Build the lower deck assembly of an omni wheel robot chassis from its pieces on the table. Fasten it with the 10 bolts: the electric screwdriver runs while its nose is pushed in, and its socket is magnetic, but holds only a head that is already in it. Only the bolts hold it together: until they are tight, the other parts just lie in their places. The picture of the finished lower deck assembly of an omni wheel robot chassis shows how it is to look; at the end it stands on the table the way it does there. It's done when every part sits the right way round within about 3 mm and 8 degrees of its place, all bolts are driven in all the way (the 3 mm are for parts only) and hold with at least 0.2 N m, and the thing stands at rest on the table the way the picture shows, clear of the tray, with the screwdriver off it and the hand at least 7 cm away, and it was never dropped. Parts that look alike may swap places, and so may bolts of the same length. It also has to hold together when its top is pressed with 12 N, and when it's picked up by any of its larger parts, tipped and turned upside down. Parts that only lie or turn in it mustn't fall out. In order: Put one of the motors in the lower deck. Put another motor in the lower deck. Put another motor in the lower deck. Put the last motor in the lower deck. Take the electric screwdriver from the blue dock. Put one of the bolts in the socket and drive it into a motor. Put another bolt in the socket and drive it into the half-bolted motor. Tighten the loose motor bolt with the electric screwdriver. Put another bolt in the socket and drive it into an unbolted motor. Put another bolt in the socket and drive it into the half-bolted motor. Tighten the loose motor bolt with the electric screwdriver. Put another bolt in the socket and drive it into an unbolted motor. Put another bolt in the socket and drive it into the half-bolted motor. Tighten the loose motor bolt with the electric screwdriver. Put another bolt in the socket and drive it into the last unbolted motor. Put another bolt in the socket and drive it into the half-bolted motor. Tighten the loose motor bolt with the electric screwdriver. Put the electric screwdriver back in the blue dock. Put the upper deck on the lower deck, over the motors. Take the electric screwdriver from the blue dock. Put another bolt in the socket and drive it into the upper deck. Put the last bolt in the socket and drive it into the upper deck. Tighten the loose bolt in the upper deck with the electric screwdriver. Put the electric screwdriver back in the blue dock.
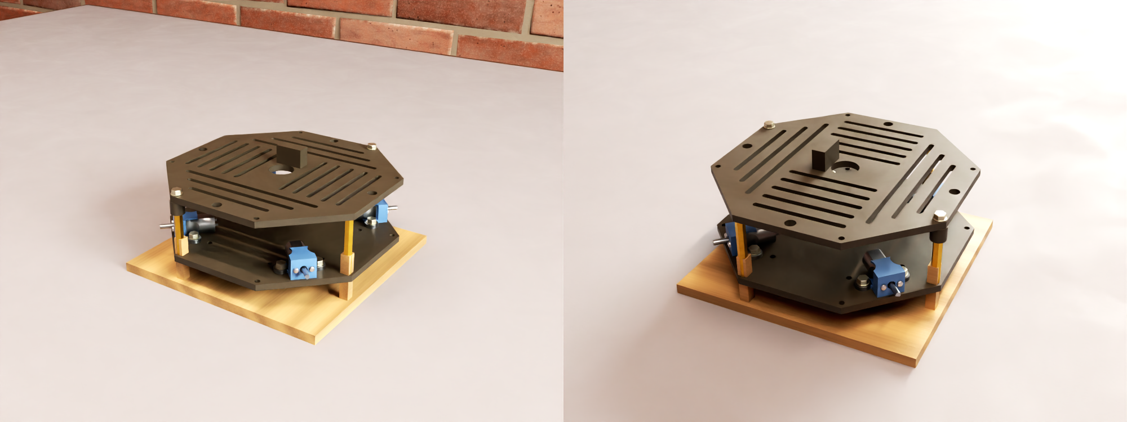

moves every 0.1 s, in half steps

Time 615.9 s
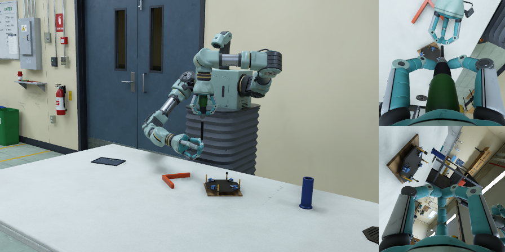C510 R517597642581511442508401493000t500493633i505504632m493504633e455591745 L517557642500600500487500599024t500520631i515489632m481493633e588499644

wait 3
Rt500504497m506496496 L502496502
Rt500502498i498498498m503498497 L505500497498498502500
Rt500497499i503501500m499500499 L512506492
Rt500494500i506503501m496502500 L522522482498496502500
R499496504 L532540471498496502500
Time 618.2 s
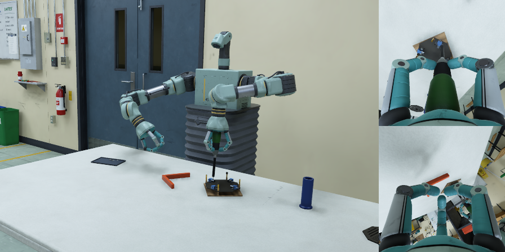C510 R466605676562573471574434490010t500487633i512507633m489506633e423558763 L531593626496600496480503598024t500520631i515489632m481493632e603521639

R391510574516476544500
R391510574518476544500
R391512574519474542500
R391516574519474540500
R391520574521472540500
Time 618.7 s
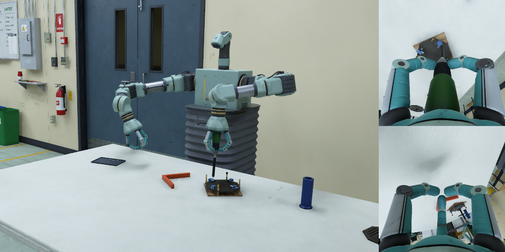C510 R444609690541590490591458498010t500487633i512507633m489506633e418545767 L531593626496600496480503598024t500520631i515489632m481493632e603521639

R389518575521472540500
R391516576523472539500
R393516574524472537500
R398516571524474535500
R412516561521476532500
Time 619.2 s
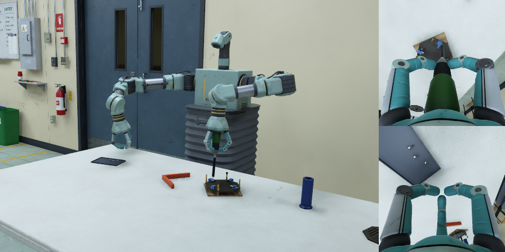C510 R422613705517598510598482511010t500487633i512507633m489506633e417537768 L531593626496600496480503598024t500520631i515489632m481493632e603521639

R428516550518480526500
R453514536511486518500
R471510523508492512500
R488506512
R495502507502498502500
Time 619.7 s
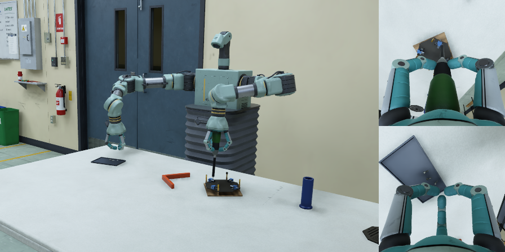C510 R413616711506598518598490518010t500487633i512507633m489506633e417535769 L531593626496600496480503598024t500520631i515489632m481493632e603521639

hold
hold
hold
hold
hold
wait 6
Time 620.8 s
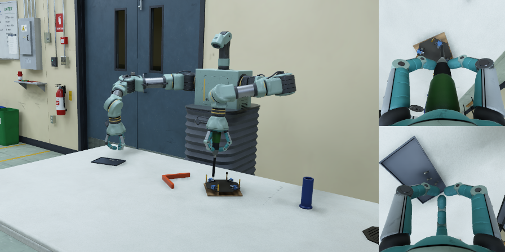C510 R413616711506598517598490518010t500487633i512507633m489506633e417535769 L531593626496600496480503598024t500520631i515489632m481493632e603521639

hold
hold
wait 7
Lm522510483
hold
hold
